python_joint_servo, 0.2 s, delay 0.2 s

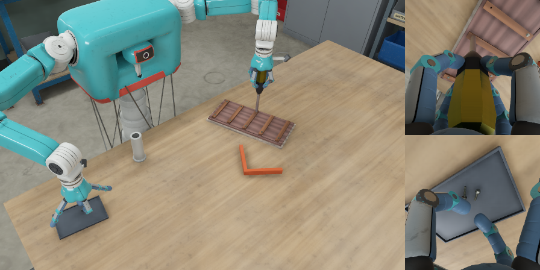R joints 55 81 -61 98 -92 77 -154, 449 -451 28, 0 0 -100, 100 5 0, 11, tips 0 -12 111, 94 0 110, 0 12 111, -96 0 109. L joints 82 70 -67 103 -83 92 56, 474 297 159, 1 0 -100, 100 8 1, 26, tips 0 21 120, 21 0 121, 0 -19 120, -19 0 120. Torso joints 352. Base. Camera 1157 -585 903, -55 48 -68, 66 75 0
right.servo_j([0.953, 1.416, -1.065, 1.705, -1.603, 1.338, -2.691])
right.gripper.move(0.011)
right.move_thumb(0.000, -0.012, 0.111)
right.move_index(0.094, 0.000, 0.110)
right.move_middle(0.000, 0.012, 0.111)
right.move_ring(-0.096, 0.000, 0.109)
left.servo_j([1.428, 1.215, -1.167, 1.798, -1.454, 1.598, 0.983])
left.gripper.move(0.026)
left.move_thumb(0.000, 0.021, 0.120)
left.move_index(0.021, 0.000, 0.121)
left.move_middle(0.000, -0.019, 0.120)
left.move_ring(-0.019, 0.000, 0.120)
torso.move(0.352)
base.move(0.000, 0.000, 0.000)

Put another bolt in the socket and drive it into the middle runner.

right.servo_j([0.954, 1.414, -1.066, 1.703, -1.603, 1.339, -2.691])
right.move_index(0.097, 0.000, 0.107)
right.move_ring(-0.096, 0.000, 0.108)
left.servo_j([1.417, 1.212, -1.174, 1.797, -1.461, 1.591, 0.980])
left.gripper.move(0.012)
left.move_thumb(0.000, -0.004, 0.104)
left.move_index(-0.016, 0.005, 0.093)
left.move_middle(-0.001, 0.014, 0.095)
left.move_ring(0.017, 0.005, 0.091)
